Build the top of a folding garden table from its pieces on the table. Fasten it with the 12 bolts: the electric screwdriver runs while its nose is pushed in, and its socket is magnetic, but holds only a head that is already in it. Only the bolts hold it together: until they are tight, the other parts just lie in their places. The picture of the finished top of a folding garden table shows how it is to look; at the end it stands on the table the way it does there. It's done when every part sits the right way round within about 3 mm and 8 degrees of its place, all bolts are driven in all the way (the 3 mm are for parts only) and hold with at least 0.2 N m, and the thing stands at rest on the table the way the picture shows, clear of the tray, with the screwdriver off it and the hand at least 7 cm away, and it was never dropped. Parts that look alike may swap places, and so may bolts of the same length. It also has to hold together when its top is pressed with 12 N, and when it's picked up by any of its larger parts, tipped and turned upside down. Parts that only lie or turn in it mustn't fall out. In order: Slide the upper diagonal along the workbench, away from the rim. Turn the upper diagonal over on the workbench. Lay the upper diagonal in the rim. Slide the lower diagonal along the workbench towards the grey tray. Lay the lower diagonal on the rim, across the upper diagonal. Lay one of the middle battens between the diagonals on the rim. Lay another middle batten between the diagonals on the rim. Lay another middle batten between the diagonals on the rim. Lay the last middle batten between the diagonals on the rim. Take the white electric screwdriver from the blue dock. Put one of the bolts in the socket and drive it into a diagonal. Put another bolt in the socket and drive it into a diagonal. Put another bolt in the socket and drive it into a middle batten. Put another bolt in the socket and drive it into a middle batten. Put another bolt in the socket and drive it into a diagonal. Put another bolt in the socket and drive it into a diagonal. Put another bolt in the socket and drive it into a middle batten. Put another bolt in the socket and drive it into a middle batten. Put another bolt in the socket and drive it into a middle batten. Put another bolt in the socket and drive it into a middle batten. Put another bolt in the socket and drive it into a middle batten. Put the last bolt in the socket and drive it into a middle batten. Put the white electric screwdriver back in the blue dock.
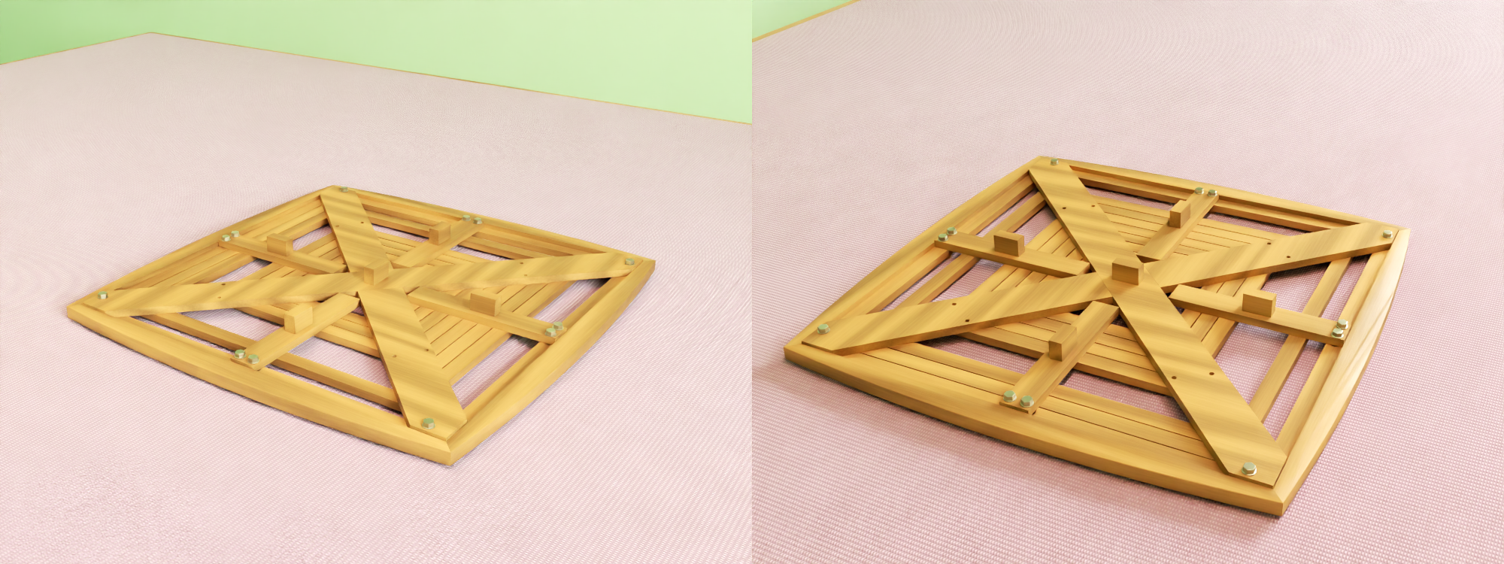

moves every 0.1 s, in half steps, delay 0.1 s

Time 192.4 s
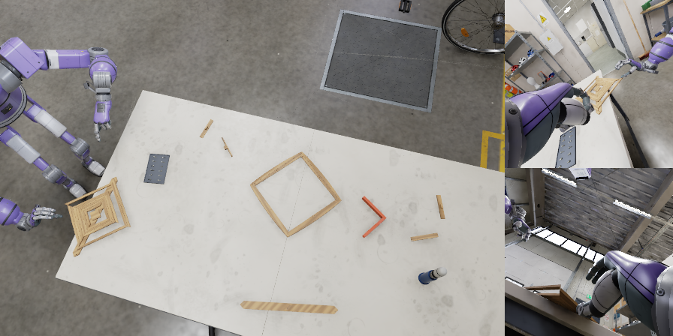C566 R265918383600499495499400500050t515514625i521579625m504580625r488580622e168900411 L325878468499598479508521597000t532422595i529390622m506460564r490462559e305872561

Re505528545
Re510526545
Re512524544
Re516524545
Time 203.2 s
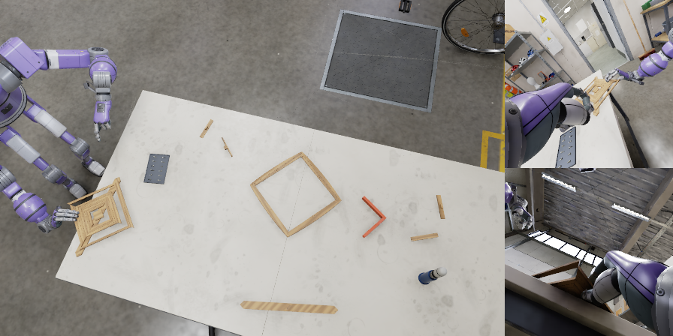C566 R289918382600494496494400501000t515539625i519553626m504554625r487553622e200906422 L325878468499598479508521597000t532422595i529390622m506460564r490462559e305872561

R500478500i502482492
R497474501t502528487i500483493
R497466501i501482492r501492496
R499464502t501528487
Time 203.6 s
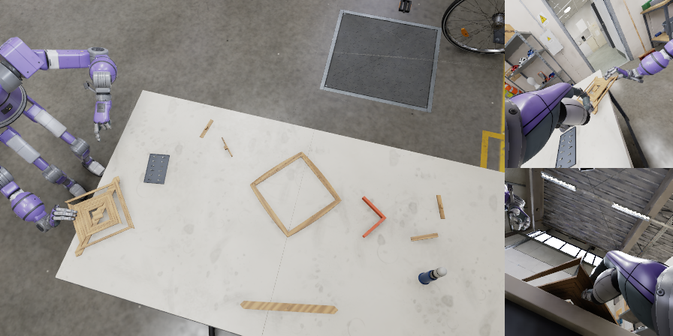C566 R289913382600494496494400501000t516540624i520554626m503554625r487552621e195908424 L325878468499598479508521597000t532422595i529390622m506460564r490462559e305872561

R500462500i498483493
R500464500i495486494m501496499
R500470500
Ri498481492
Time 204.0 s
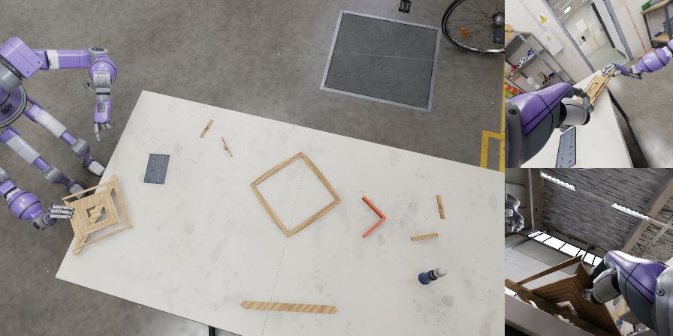C566 R289905382600494496494400501000t516540624i522555627m504553625r487551621e191909425 L325878468499598479508521597000t532422595i529390622m506460564r490462559e305872561

Ri498479491
Rt499527487i496481492m500496498
Ri493486494
Ri496482493
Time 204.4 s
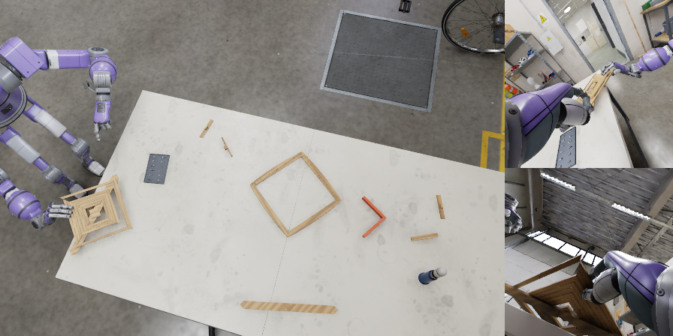C566 R289904382600494496494400501000t516540624i523555627m504553626r487551621e190909425 L325878468499598479508521597000t532422595i529390622m506460564r490462559e305872561

Ri496481492
Ri495482492
Ri493484493
Rt501529487
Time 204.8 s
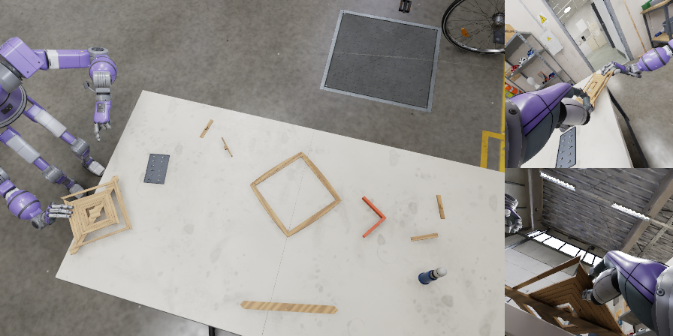C566 R289904382600494496494400501000t515539624i524554626m504553626r487552621e191909425 L325878468499598479508521597000t532422595i529390622m506460564r490462559e305872561

Rt502528487i497481492
hold
hold
Ri499480491r502495497
